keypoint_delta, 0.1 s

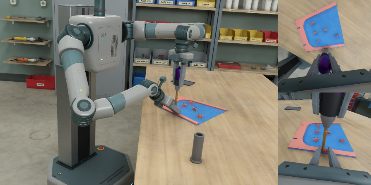R 231 604 1491, 62 61 50, 63 0 -78, 28. L 228 456 1499, 0 100 0, 63 0 -78, 34. Base. Camera 632, 2 33 94, 100 -6 0

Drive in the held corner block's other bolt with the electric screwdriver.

R501501500516502479481502522 L500501500479500527522500474 B500500500
